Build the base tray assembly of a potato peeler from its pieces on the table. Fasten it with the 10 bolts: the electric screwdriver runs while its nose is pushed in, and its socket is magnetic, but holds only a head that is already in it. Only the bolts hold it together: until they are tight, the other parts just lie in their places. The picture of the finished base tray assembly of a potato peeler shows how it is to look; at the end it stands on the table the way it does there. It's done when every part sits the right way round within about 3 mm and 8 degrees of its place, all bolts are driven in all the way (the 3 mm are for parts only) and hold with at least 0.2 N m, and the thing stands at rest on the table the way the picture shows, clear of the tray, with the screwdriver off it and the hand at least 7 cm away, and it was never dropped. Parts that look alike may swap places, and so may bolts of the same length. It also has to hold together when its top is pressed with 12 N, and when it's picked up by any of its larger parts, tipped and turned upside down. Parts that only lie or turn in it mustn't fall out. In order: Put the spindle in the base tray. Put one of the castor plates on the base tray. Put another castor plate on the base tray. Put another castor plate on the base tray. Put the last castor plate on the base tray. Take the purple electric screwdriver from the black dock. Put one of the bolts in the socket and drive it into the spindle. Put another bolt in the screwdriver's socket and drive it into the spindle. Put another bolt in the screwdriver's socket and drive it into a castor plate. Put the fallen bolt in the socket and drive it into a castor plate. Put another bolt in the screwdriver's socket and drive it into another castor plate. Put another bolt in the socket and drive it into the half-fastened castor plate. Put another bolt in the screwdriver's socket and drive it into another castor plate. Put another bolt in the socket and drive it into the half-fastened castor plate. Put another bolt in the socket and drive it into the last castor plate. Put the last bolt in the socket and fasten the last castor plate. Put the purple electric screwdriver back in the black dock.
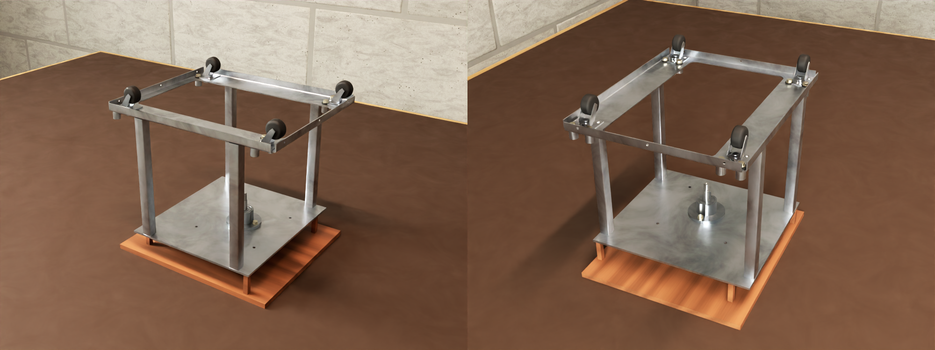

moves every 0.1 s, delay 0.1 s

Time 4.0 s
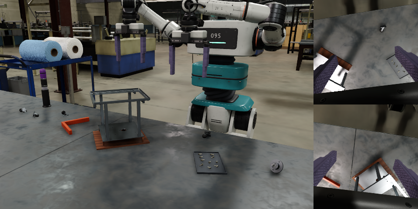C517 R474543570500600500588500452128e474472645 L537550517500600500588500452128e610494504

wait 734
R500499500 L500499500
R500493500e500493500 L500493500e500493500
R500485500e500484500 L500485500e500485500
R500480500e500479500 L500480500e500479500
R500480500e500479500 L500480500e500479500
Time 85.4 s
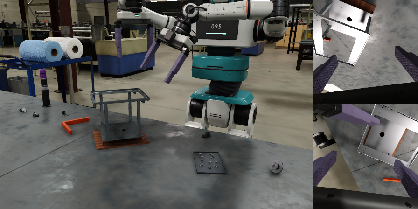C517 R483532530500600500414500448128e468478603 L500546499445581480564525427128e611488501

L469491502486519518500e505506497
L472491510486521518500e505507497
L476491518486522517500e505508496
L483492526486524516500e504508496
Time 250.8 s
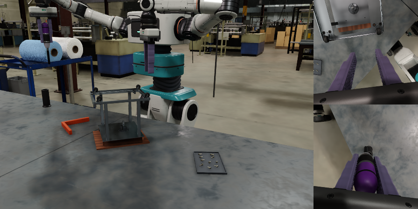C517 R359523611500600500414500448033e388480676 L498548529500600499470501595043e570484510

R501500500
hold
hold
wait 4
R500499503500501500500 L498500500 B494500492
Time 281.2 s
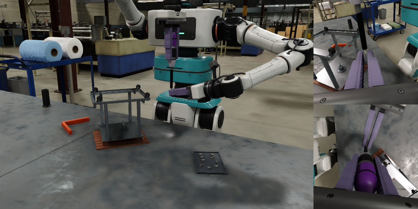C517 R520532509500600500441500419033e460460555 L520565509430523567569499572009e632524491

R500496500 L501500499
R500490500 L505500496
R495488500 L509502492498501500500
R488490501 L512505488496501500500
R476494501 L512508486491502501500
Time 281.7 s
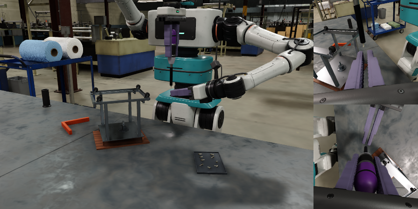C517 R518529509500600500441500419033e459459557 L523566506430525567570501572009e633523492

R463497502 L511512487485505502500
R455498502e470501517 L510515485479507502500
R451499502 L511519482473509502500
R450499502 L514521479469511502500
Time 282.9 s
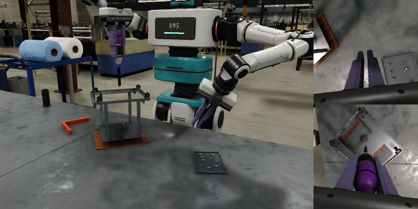C517 R467533510500600500441500419033e428468575 L542591478466589531588542477009e631516489

R500535501 L518520475477526490500
R500535500 L517517477480524490500
R500535500 L514514480483521491500
R499536500 L511514484487517492500
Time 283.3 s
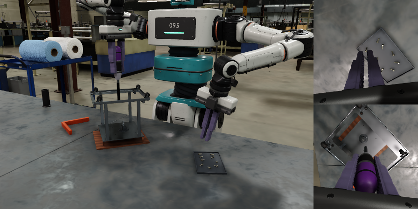C517 R467547511500600500441500419033e426474574 L549599468485598511577519439009e628517487

R499536500e498512494 L507515488491512494500
R500534500 L505516493495507496500
R501530500 L502515498
R501523500 L501513500499500500500
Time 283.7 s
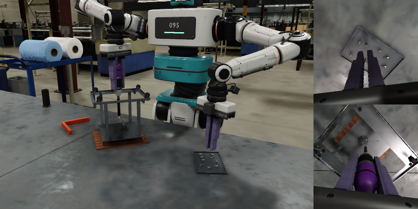C517 R466564511500600500441500419033e425480571 L553605463495600498564502424009e625518486

R500515500 L500509500499500500500
R500508500 L500505501
R500503500 L500503500
R500501500
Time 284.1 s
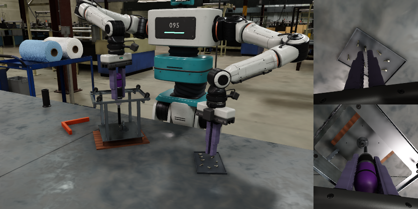C517 R466572510500600500441500419033e425484569 L553610463495600497564501423009e625520486

hold
hold
hold
L500500500
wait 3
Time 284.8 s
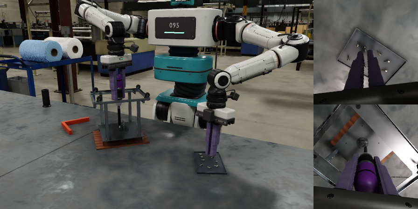C517 R466572510500600500441500419033e425484569 L553610463495600497564501423009e624520486

hold
hold
hold
hold
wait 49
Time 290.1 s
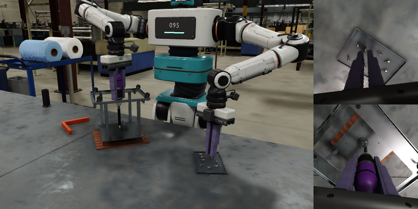C517 R466572510500600500441500419033e425484569 L553610463495600497564501423009e624520486

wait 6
L500501500
R499500501 L500504501500501500500
R498501501 L501507501500502500500
R499502501 L501507500
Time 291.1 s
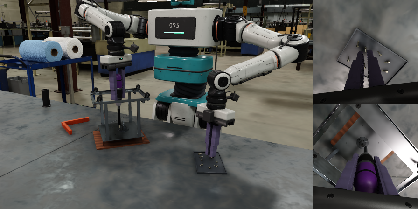C517 R466573511500600500441500419033e424484570 L553612463495600498563501422009e624521486

R500502501 L500506500
R501502501 L500505500e498498498
L500504500
R501500500
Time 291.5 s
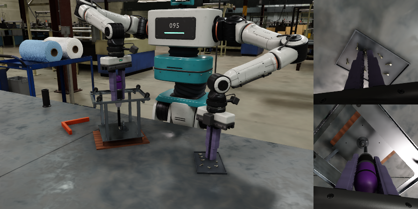C517 R466574511500600500441500419033e424485570 L553614463495600497563501422009e624521485

R501500499
L500501500500500500491
hold
hold
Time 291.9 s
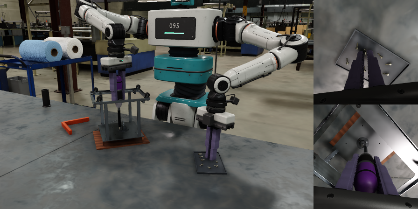C517 R466574511500600500441500419033e424485569 L553614463496600497563501422009e623520485

hold
hold
hold
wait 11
R499500499
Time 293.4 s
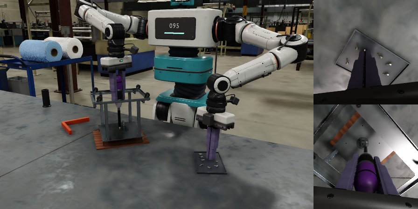C517 R466574511500600500441500419033e424485569 L553614463496600497563501422002e623520485

R499501499
R500502499
R500502500500500501500
hold
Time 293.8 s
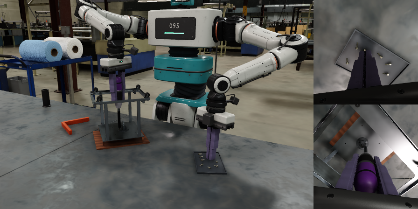C517 R466575510500600500441500419033e424486569 L553614463496600497563501422002e623520485

hold
hold
hold
hold
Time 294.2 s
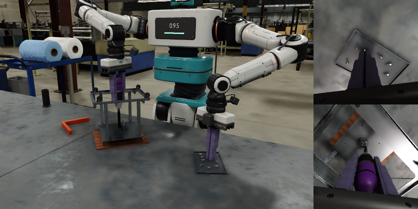C517 R466575511500600500441500419033e424486569 L553614463496600497563501422002e623520485

hold
hold
hold
L501500500
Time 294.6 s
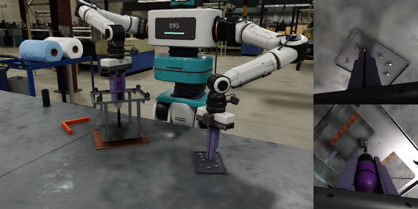C517 R466575511500600500441500419033e424486569 L553614463496600497563501422002e623520485

R500501500 L501495501
R501503500 L500489501
R500504501 L498481502501498501500
R500504500 L496476505504495502500
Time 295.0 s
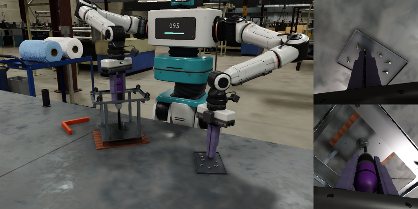C517 R466576510500600500441500419033e425486569 L553611463495600497563501422002e624520485

R499506500 L492477512509489505500
R500507500 L487481519513482508500
L482480526519476510500
R499505501 L478476532524471512500
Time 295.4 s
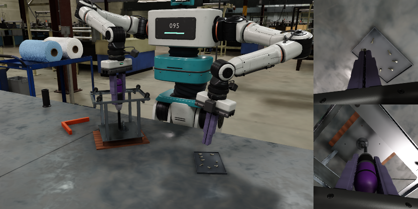C517 R466577510499600500441500419033e425487568 L549601470485598511577519439002e627517486

L476474534528468511500
R499505500 L476473535531469509500
L476471534534471507500
L476469533536473504500
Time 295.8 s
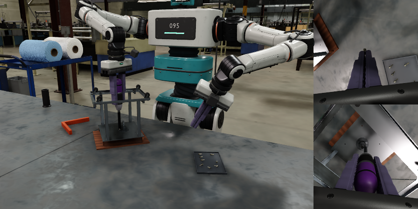C517 R466577510500600500441500419033e424487569 L538589485459583537589546495002e632517490

L476469533538476502500
R499505501 L475470533539478501500e500505501
L476471530539482499500
L479472527537486498500
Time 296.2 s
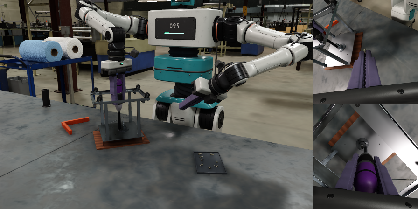C517 R466577511500600500441500419033e424487568 L528576499439553559579533551002e634519491

R500505500 L484477522530490498500
L489483516523493498500
L493489510515495499500
L495494505509497500500
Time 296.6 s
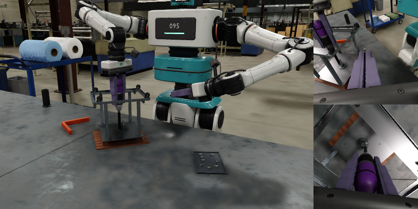C517 R466577510499600500441500419033e425487568 L521567508431528567571504570002e632523491

R500505501 L497497502505499500500
L498498501
L499499501501500500500
R499505501 L499500500
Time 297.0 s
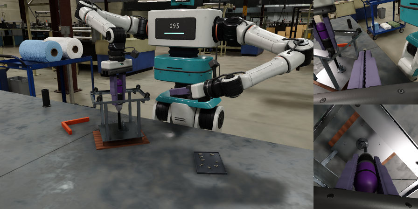C517 R466578511499600500441500419033e425487568 L520565509430524568570500572002e632524491

hold
hold
R499505500
Re501499498
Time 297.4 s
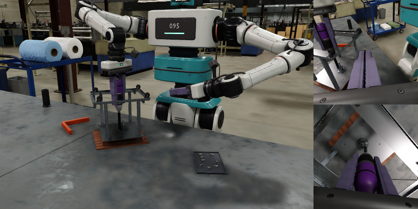C517 R466578511500600500441500419033e424487569 L520565509430524568569500572002e632524491

hold
R500505501
hold
R500505500500500501500
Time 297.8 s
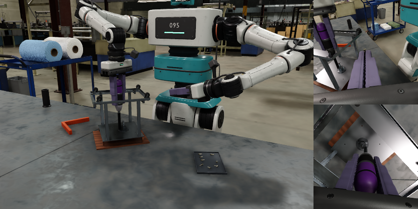C517 R466578511500600500441500419033e425486568 L520565509430524568570500572002e632524491

R499506500
hold
hold
hold
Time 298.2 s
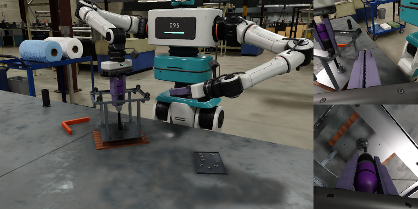C517 R466578510499600500441500419033e425487568 L520565509430524568570500572002e632524491

hold
hold
hold
hold
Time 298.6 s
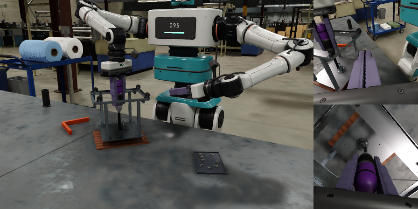C517 R466578510499600500441500419033e425487568 L520565509430524568570500572002e632524491

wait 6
R499504501
R499500501
R499496500
R500493500
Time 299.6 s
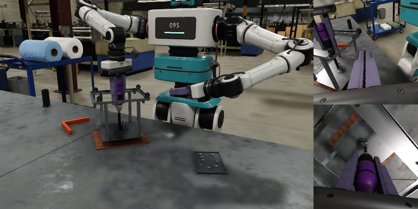C517 R466577511500600500441500419033e425486568 L520565509430524568570500572002e632524491

R500488500
R499480500
R500475500
R500466500 L500500500
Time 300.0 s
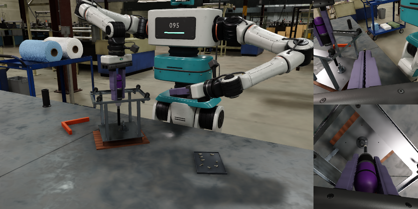C517 R466571511499600500441499419033e425484569 L520565509430524568570500572002e632524491

R500458500
R500455499e504479508
R501455499
R501454499
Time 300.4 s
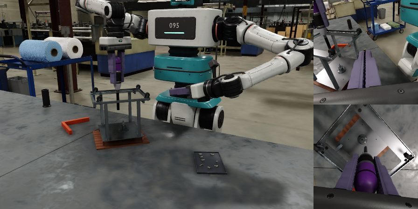C517 R466553510499600500441499419032e426476573 L520565509430524568570500572002e632524491

R500455500
R500458501
R502462501500499500500e507484505
R508472500500495500500
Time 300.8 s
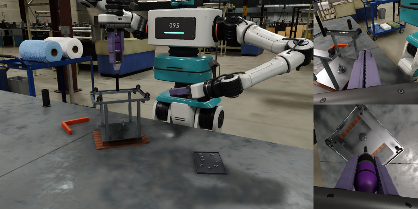C517 R466534510499600500442500419033e428469575 L520565509430524568570500572002e632524491

R516482500500490500500
R526492499500482500500
R536499498500475500500
R543501498500470500500
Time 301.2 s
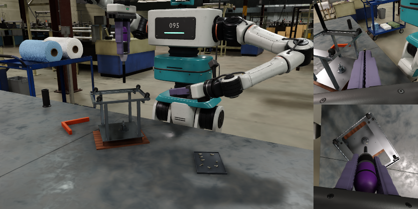C517 R477528510499600500465499406033e434465571 L520565509430524568570500572002e632524491

R548500497500467500500
R549500496500466500500e525500476
R549501496500466500500
R548502497500467499500
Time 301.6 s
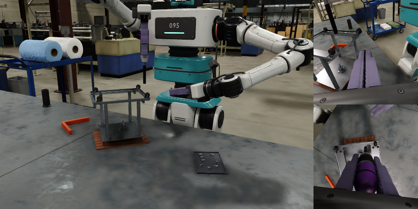C517 R499528509498600500517500401033e445466560 L520565509430524568570500572002e632524491

R545502497500470499500
R536501498500476500500
R527500499500482500500
R517499500500489499500e511500495
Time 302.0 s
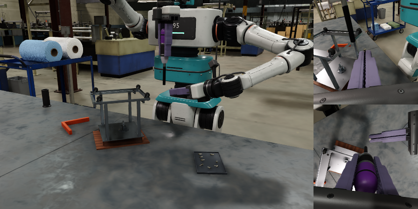C517 R516529508499600500553500415033e455468552 L520565509430524568570500572002e632524491

R510499500500494499500
R505499500500497500500
R503500500500498500500
hold
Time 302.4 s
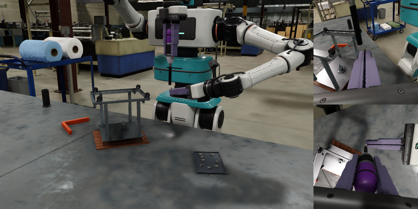C517 R519529508499600499558500419033e458468551 L520565509430524568570500572002e632524491

hold
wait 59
R503502502
R505505503
R504505503
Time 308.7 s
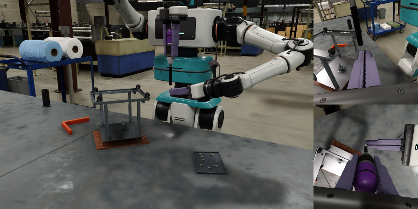C517 R519530508500600500558500419033e458468551 L520565509430524568570500572002e632524491

R501504502
R500504501
R500503501500504500500
R499501500500519500500
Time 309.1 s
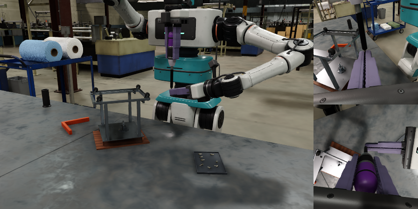C517 R520532509500600500558500418033e458469551 L520565509430524568570500572002e632524491

R499500499500534499500 L500498500
R499499500500540499500e503488506
R500500500500541500500
R500500501500541500500 L500499500500500500500
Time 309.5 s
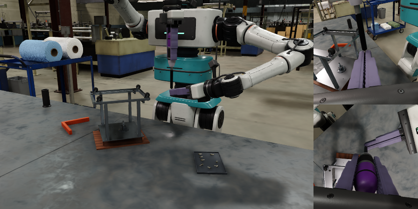C517 R520532509500600500518500402033e458466552 L520565509430524568569500572002e632524491

R500500501500540500500
R500500500500540500500
R500500500500537500500e507487506
R501499500500522500500
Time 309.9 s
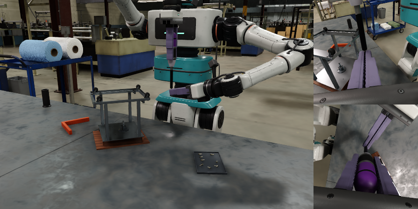C517 R520532509500600500451500413033e461459556 L520565509430524567569500572002e632524491

R501498500
hold
R500498500
hold
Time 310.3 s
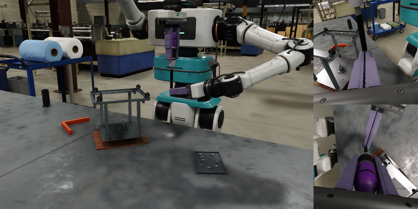C517 R520532509500600500440500420033e461459556 L520565509430524568569500572001e632524491

hold
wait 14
L500501500500500500515
L500501500500500500508
hold
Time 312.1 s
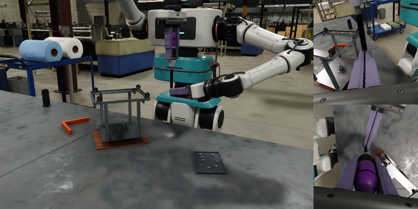C517 R520532509500600500441500420033e461459556 L520565509430523568569500572001e632524491

hold
hold
hold
R500497500 L502500499
